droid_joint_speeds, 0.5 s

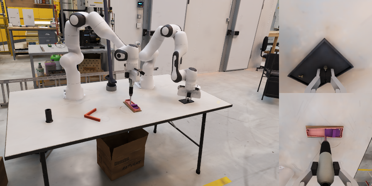R joints 48 3 -3 134 0 43 -44, 419 3 211, 0 -1 -100, 100 0 0, 30. L joints -27 28 5 139 -10 14 -57, 510 522 16, 0 0 -100, 70 72 0, 2. Camera 1811 -701 746, -81 45 -37, 47 88 5

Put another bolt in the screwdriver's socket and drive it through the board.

[0.00, 0.01, 0.00, -0.01, 0.00, 0.00, 0.00, 0.75, 0.00, 0.00, 0.00, 0.00, 0.00, 0.00, 0.00, 1.00]
